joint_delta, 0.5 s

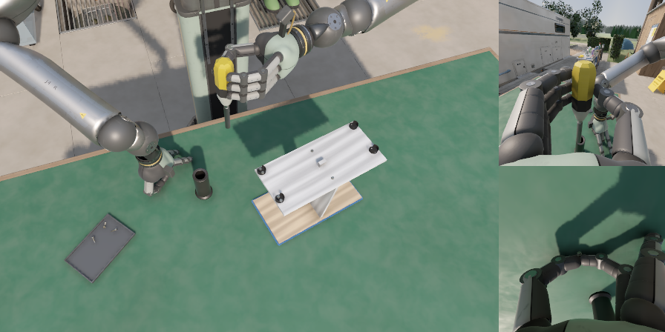R joints 38 55 -75 99 -64 -28 -9, 378 -296 760, -4 4 -100, -66 75 6, 0, tips 0 -10 128, 23 93 137, 0 5 130, -23 94 137. L joints 52 45 -88 127 10 -5 142, 431 -112 1162, 30 -95 1, -95 -30 -1, 27, tips 0 24 145, 23 -21 146, 0 -20 146, -23 -20 147. Torso joints 840. Base. Camera 863 -233 1634, -46 18 -87, 33 94 2

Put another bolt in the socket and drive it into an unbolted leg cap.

R508511507529477495524500t500504499i500495503m500494496r500496503 L500500500501500500500485t500476491i500513496m500512496r500515495 B500500500
